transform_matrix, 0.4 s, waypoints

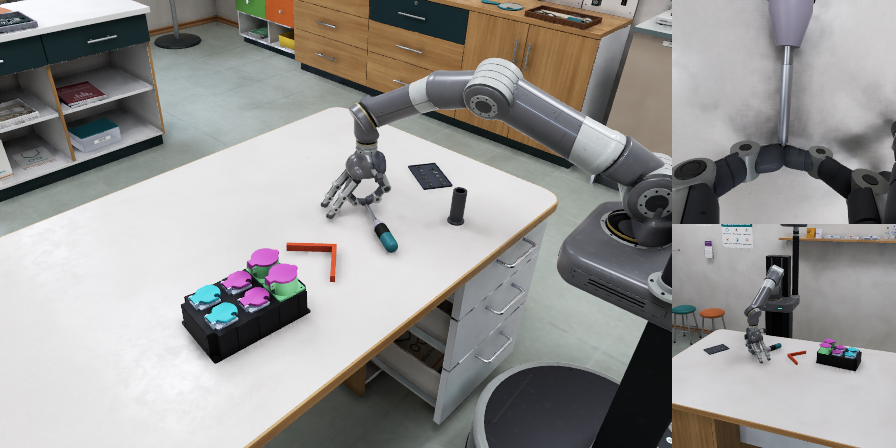R 737 104 20, -1 -1 -100, 52 85 -1, 0, tips 0 -11 158, 30 113 167, 0 7 160, -30 112 167. Base. Camera -129 1197 915, 55 -61 -57, -74 -67 1
matrix: -0.855 0.519 -0.006 0.737 0.519 0.854 -0.013 0.104 -0.002 -0.014 -1.000 0.020; gripper: 0.000; thumb: 0.000 -0.011 0.158; index: 0.030 0.113 0.167; middle: 0.000 0.007 0.160; ring: -0.030 0.112 0.167
base: 0.000 0.000 0.000

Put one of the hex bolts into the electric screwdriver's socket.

matrix: -0.854 0.494 0.163 0.735 0.520 0.811 0.268 0.105 0.000 0.314 -0.949 0.020; thumb: 0.000 -0.010 0.156; index: 0.030 0.112 0.167; middle: 0.000 0.005 0.159
